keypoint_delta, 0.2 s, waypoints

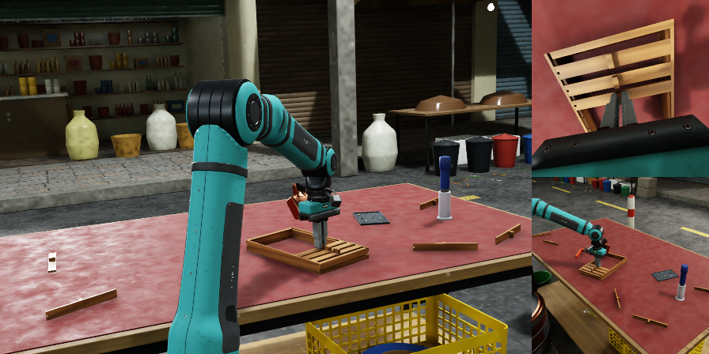R 125 487 1574, 0 100 -1, -78 -1 -63, 7. Base. Camera 532, -1 19 98, 100 5 0

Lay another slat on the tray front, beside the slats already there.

R500501500514499511486499489 B500500500
